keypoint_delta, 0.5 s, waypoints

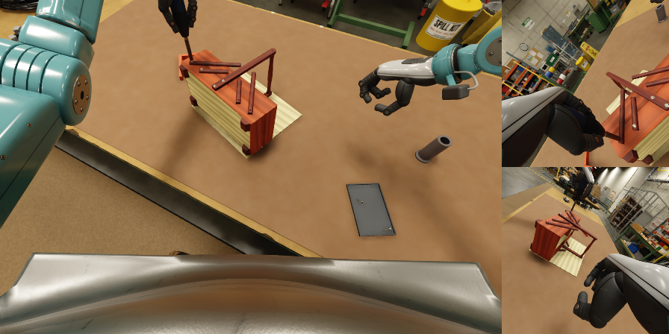R 278 382 356, -11 99 -8, -56 0 83, 5, tips 18 33 106, 18 62 107, 6 44 74. L -165 312 572, -3 99 10, -76 4 -65, 23, tips 19 -17 124, 26 -57 126, 7 -54 125. Base. Camera 1354, 0 89 46, 100 0 0

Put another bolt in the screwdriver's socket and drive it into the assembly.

R500500502502501496497501503t501500500i500500500m500500500 L498518501514499508490501487t499468492i495515494m498513493 B500500500
